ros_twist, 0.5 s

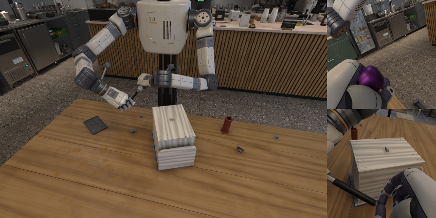R 517 -77 231, -42 12 -90, 27 96 0, 0, tips 19 40 106, 20 53 108, 7 45 63, -10 43 56, -22 42 51. L 326 -44 234, -45 -23 -87, 25 90 -36, 0, tips 36 -63 103, 19 -34 73, 6 -34 72, -9 -31 65, -22 -30 62. Base. Camera 1101 232 712, -77 -17 -62, -22 98 0

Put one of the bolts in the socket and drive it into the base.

right_twist: {linear: {x: -0.003, y: 0.002, z: -0.001}, angular: {x: 0.00, y: 0.00, z: 0.00}}
right_gripper: {position: 0.000}
right_thumb: {thumb_x: 0.000, thumb_y: 0.000, thumb_z: 0.000}
right_index: {index_x: 0.000, index_y: 0.000, index_z: 0.000}
right_middle: {middle_x: 0.000, middle_y: 0.000, middle_z: 0.000}
right_ring: {ring_x: 0.000, ring_y: 0.000, ring_z: 0.000}
right_little: {little_x: 0.000, little_y: 0.000, little_z: 0.000}
left_twist: {linear: {x: 0.000, y: 0.000, z: 0.000}, angular: {x: 0.00, y: 0.00, z: 0.00}}
left_gripper: {position: 0.000}
left_thumb: {thumb_x: 0.000, thumb_y: 0.000, thumb_z: 0.000}
left_index: {index_x: 0.000, index_y: 0.000, index_z: 0.000}
left_middle: {middle_x: 0.000, middle_y: 0.000, middle_z: 0.000}
left_ring: {ring_x: 0.000, ring_y: 0.000, ring_z: 0.000}
left_little: {little_x: 0.000, little_y: 0.000, little_z: 0.000}
cmd_vel: {linear: {x: 0.000, y: 0.000}, angular: {z: 0.000}}
